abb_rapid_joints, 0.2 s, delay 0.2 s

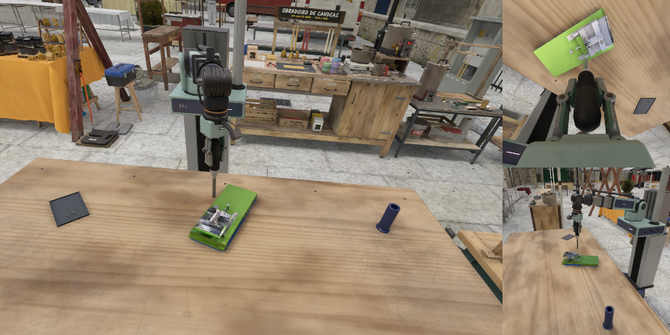R joints -14 99 69 69 -2 -97 -30, 628 140 262, 2 -2 -100, 69 -72 3, 31. Torso joints 670. Base. Camera 1277 225 686, -82 4 -57, -1 100 8
MoveAbsJ [-14.4,98.5,69.2,69.2,-1.7,-97.4,-29.5], vmax, fine, tool0;
g_MoveTo 31.5;
Set_torso [670.0];
Set_base [0.0,0.0,0.0];

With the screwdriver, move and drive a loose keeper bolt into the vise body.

MoveAbsJ [-13.1,98.5,105.0,105.0,-1.6,-97.4,-30.8], vmax, fine, tool0;
g_MoveTo 0.0;
